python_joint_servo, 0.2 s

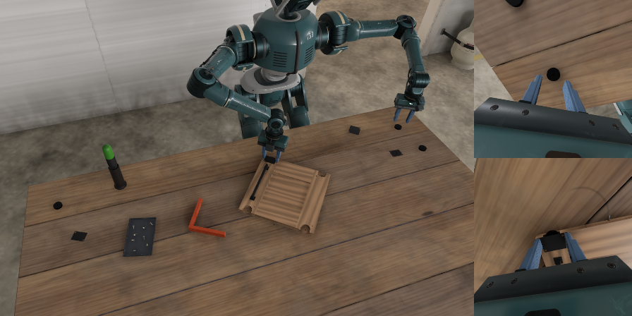R joints 100 43 -122 114 -93 64 -71, 395 -185 787, -1 -1 -100, 64 77 -1, 45. L joints 104 85 -119 106 -94 75 -8, 371 451 811, 0 1 -100, -50 -87 0, 42. Torso joints 322. Base. Camera 1299 -617 1847, -65 21 -73, 30 95 0
right.servo_j([1.749, 0.747, -2.137, 1.988, -1.622, 1.121, -1.241])
right.gripper.move(0.045)
left.servo_j([1.808, 1.487, -2.077, 1.858, -1.633, 1.309, -0.147])
left.gripper.move(0.042)
torso.move(0.322)
base.move(0.000, 0.000, 0.000)

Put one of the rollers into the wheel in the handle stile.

right.servo_j([1.745, 0.746, -2.136, 1.983, -1.624, 1.113, -1.247])
right.gripper.move(0.034)
left.servo_j([1.808, 1.486, -2.077, 1.857, -1.634, 1.309, -0.147])
